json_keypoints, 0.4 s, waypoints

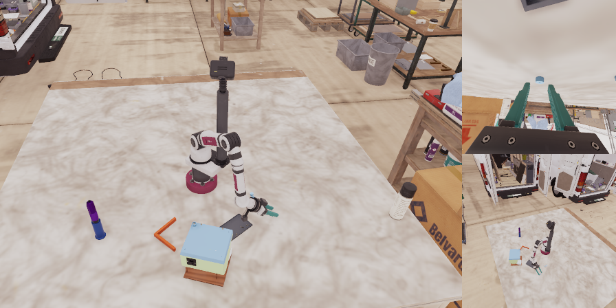R -31 427 27, -67 38 -64, -50 -87 1, 37. Camera 1042 869 1292, -65 -43 -63, -57 82 3
{"arm": {"points": [48.5, 381.5, 104.1, -17.0, 451.7, 26.7, -45.7, 402.0, 27.2]}}

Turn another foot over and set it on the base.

{"arm": {"points": [47.5, 381.2, 92.1, -18.8, 449.3, 14.5, -45.0, 404.4, 14.8]}}
